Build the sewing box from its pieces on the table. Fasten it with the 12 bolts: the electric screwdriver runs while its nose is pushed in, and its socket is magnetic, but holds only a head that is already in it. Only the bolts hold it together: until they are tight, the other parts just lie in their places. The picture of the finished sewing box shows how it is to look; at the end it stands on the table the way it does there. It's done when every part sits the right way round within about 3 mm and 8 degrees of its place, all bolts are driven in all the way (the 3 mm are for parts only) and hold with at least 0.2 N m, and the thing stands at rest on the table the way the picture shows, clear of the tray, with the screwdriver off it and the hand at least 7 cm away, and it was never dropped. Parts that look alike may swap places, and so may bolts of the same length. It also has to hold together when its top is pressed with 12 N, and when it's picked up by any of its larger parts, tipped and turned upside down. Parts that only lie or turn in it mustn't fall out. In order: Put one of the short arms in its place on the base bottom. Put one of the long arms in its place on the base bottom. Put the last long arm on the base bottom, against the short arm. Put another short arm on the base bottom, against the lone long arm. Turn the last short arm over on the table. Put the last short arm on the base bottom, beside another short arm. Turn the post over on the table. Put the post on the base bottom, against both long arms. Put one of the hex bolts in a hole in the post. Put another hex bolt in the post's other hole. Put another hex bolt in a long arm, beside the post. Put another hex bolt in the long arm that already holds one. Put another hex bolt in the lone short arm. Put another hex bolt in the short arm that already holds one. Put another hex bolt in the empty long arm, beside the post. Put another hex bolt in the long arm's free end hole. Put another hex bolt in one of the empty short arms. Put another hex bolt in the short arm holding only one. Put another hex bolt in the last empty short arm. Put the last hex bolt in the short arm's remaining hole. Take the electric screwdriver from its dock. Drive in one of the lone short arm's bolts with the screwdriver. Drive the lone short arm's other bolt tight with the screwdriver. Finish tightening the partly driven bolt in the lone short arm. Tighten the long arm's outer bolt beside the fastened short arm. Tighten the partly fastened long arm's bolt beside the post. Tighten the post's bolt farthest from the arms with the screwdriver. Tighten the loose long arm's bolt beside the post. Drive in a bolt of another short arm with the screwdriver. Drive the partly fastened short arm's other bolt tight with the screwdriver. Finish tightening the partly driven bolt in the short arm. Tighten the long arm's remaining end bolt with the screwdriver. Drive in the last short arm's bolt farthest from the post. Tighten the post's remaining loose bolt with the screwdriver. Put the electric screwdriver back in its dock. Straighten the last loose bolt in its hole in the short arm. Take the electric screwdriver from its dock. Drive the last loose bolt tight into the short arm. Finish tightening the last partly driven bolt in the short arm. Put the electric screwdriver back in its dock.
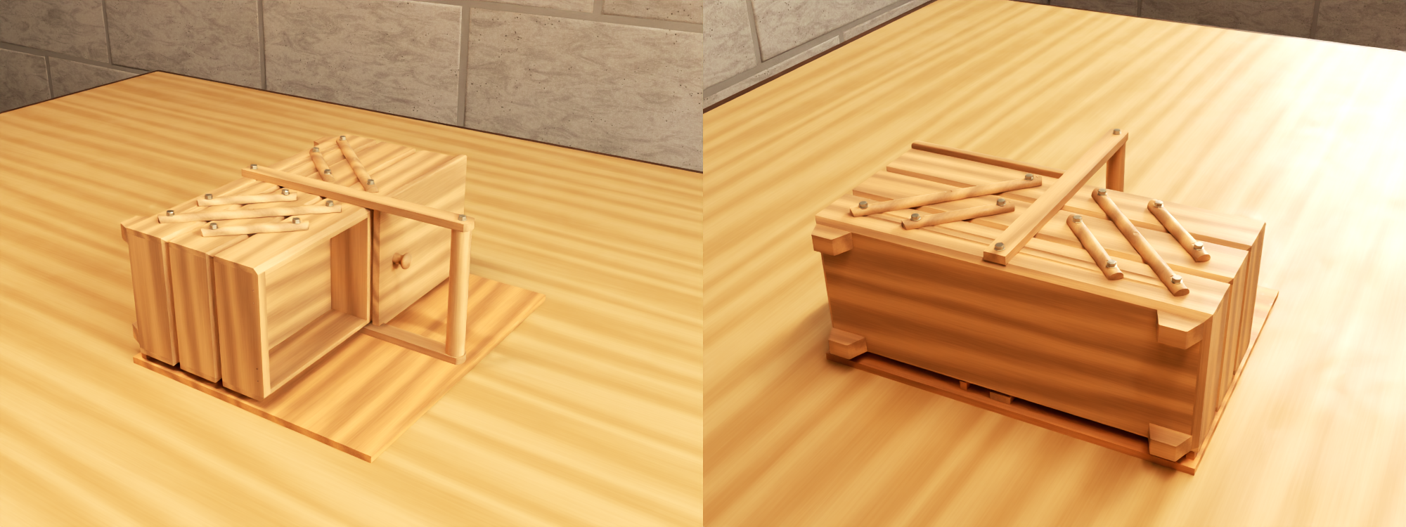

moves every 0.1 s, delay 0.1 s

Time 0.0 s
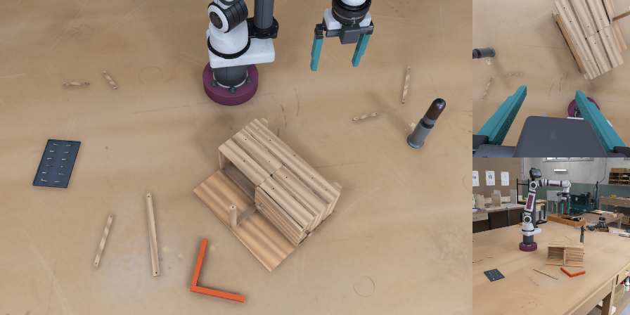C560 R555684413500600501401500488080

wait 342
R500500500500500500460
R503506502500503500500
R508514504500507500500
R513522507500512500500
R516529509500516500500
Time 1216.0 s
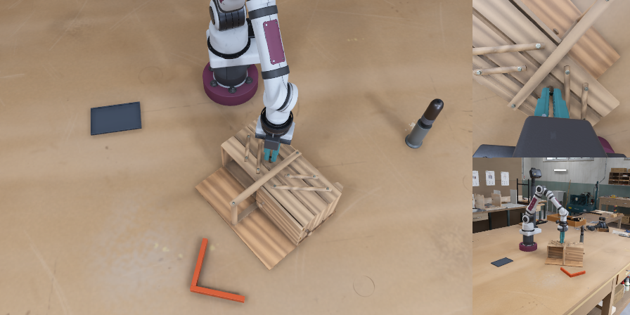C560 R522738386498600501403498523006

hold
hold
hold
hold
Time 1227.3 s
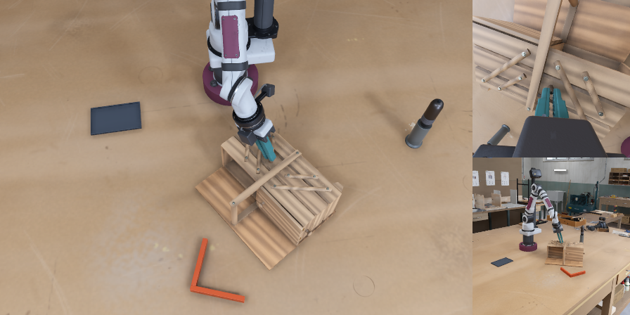C560 R522738386532594490426531560005

hold
hold
hold
hold
hold
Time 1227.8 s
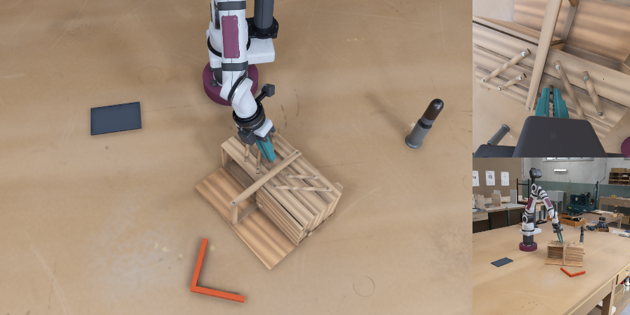C560 R522738386532594490426531560005

hold
hold
hold
hold
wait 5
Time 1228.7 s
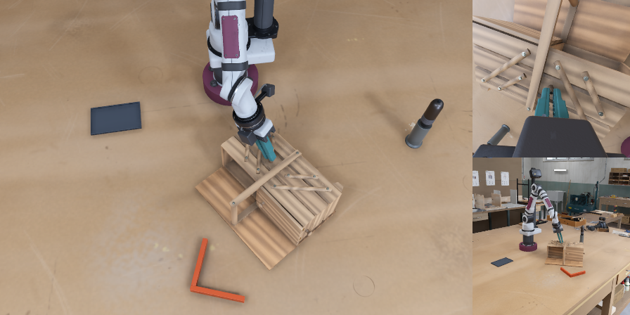C560 R522738386532594490426531560005

hold
hold
hold
hold
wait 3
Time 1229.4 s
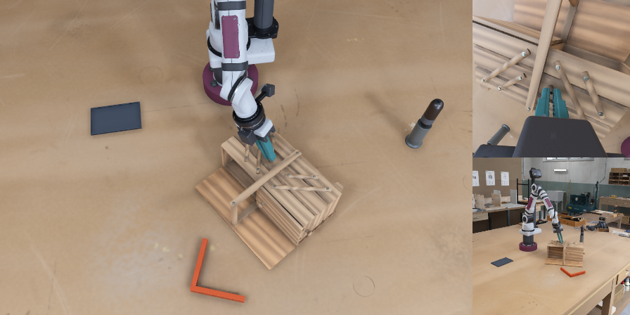C560 R522738386532594490426531560005

hold
hold
hold
hold
hold
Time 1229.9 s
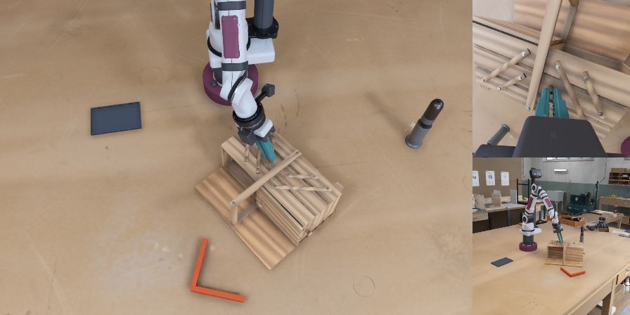C560 R522738386532594490426531560005

hold
hold
hold
hold
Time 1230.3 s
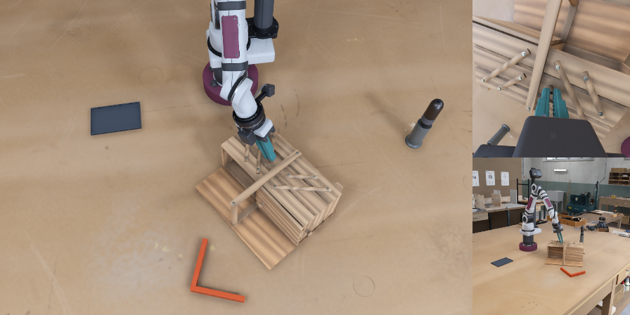C560 R522738386532594490426531560005

hold
hold
hold
hold
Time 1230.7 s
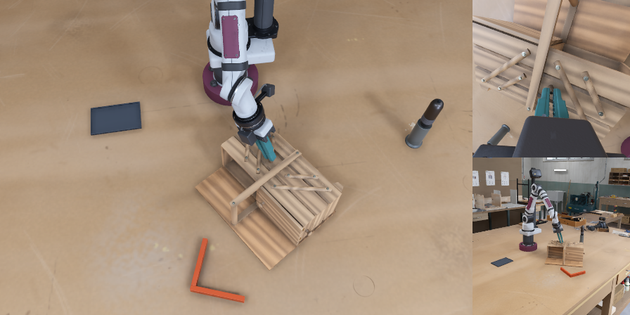C560 R522738386532594490426531560005

hold
hold
hold
hold
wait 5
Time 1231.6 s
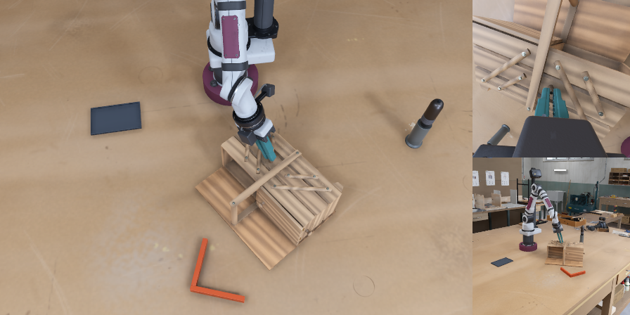C560 R522738386532594490426531560005

hold
hold
hold
hold
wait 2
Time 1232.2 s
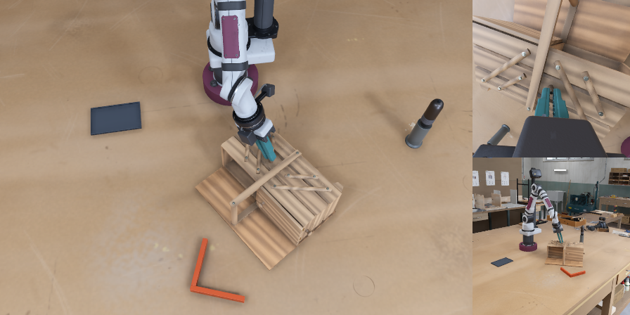C560 R522738386532594490426531560005

hold
hold
hold
hold
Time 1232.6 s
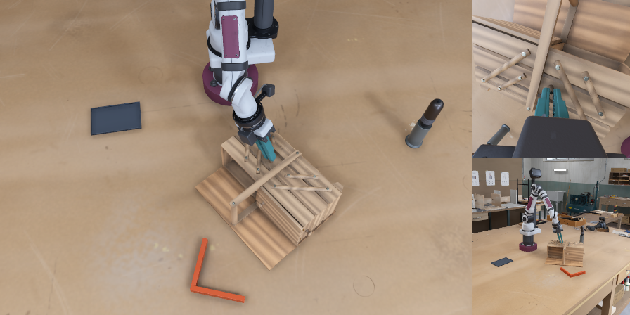C560 R522738386532594490426531560005

hold
hold
hold
hold
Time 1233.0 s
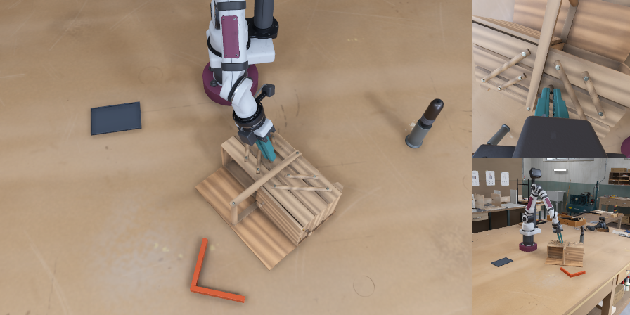C560 R522738386532594490426531560005

R501501500
R501502500
R501502499
R501503499
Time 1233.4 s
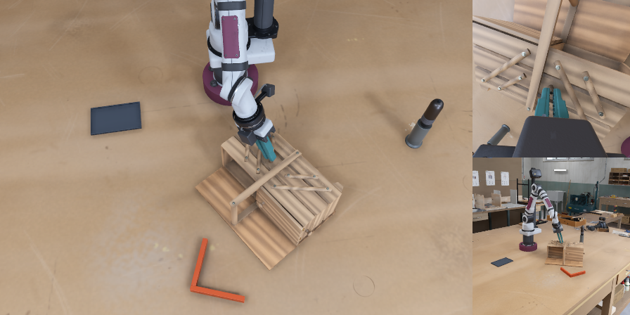C560 R522738386532594490426532560005

hold
hold
hold
hold
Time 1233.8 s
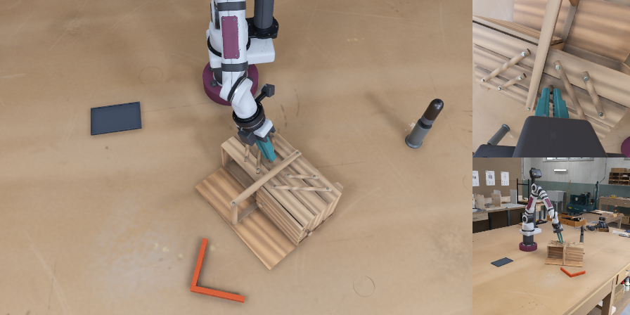C560 R522738386532594490426531560005

hold
hold
hold
hold
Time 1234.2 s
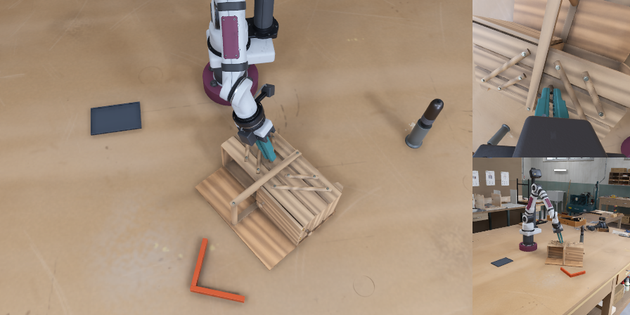C560 R522738386532594490426531560005

hold
hold
hold
hold
hold
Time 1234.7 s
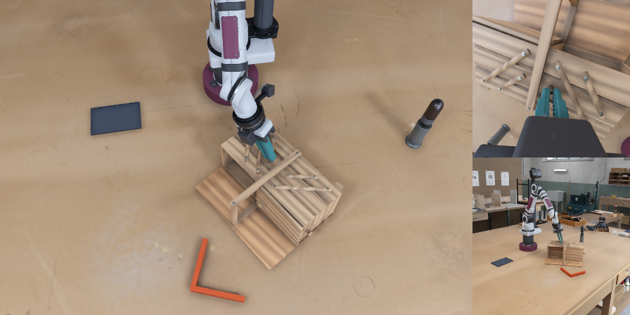C560 R522738386532594490426531560005

hold
hold
hold
hold
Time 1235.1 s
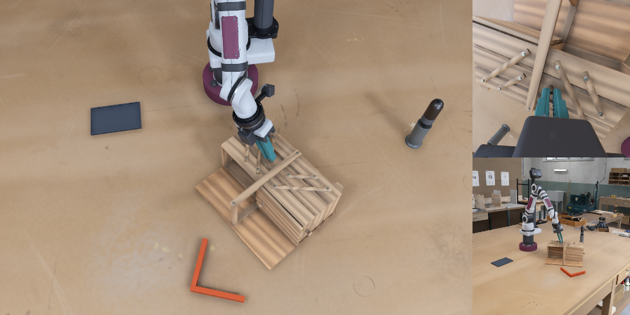C560 R522738386532594490426531560005

hold
R501503500500500500490
hold
hold
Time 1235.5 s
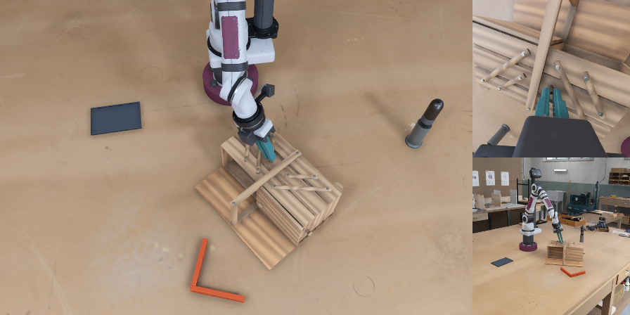C560 R522738386532594490426531560005

hold
hold
hold
hold
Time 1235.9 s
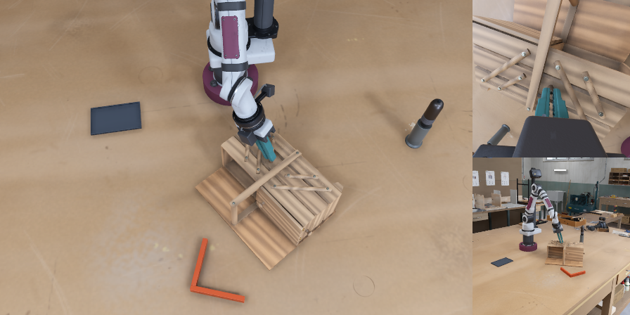C560 R522738386532594490426531560005

hold
hold
hold
R501503500499499500500
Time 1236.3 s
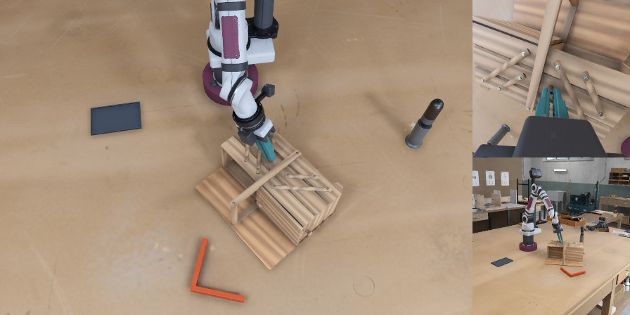C560 R522738386532594490426531560005

R501503500499497500500
R501503500498494501500
R501503499498493501500
R501503499498493501500
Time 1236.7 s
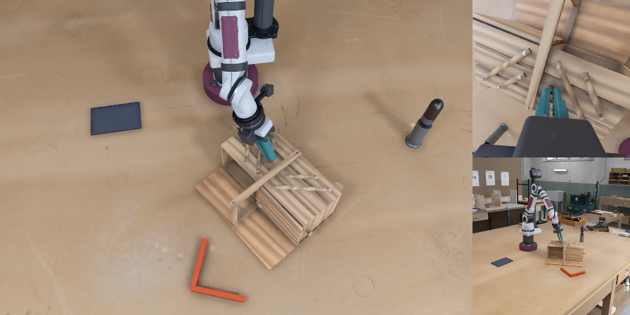C560 R522738386532594490423532555005

R501503499497493500500
R501503499497493500500
R501503499497493501500
R501503499498493501500
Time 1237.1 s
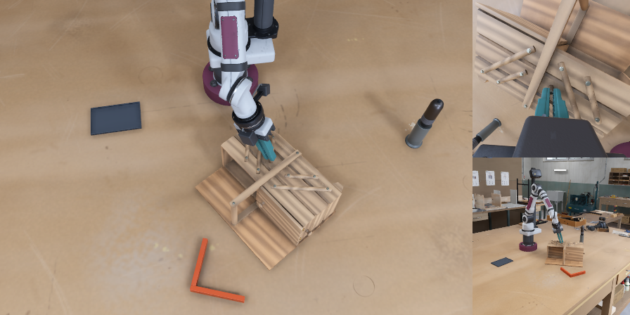C560 R522738386533594490418533546005

R501503500498493501500
R501503500497493501500
R501503499497493501500
R501503499498494500500
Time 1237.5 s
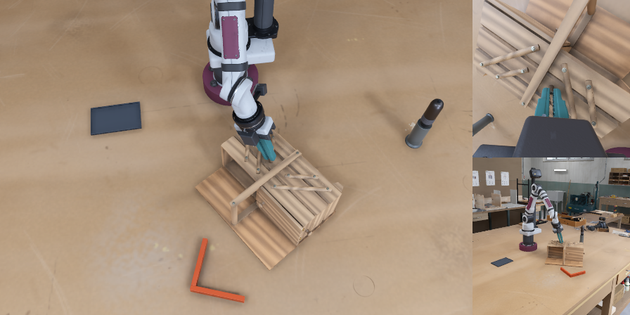C560 R522738386532594490413534536005

R501503499499496500500
hold
hold
hold
